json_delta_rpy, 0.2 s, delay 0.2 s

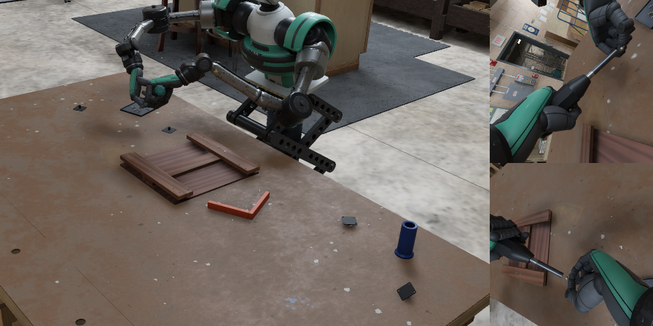R 575 -11 859, -45 80 -40, 72 6 -70, 0, tips 17 40 106, 19 52 108, 7 45 64, -10 43 57, -21 41 52. L 685 119 896, 49 12 -86, -56 80 -21, 0, tips 37 -66 101, 20 -35 73, 5 -33 72, -9 -28 69, -21 -27 68. Base. Camera 1719 1680 1714, -60 -65 -47, -75 65 5

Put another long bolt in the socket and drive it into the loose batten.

{"right": {"position": {"x": 1.0, "y": -1.5, "z": 2.0}, "rotation": {"roll": -1.8, "pitch": -3.2, "yaw": -2.1}}, "left": {"thumb": {"thumb_x": -0.1, "thumb_y": 0.4, "thumb_z": 0.9}}}
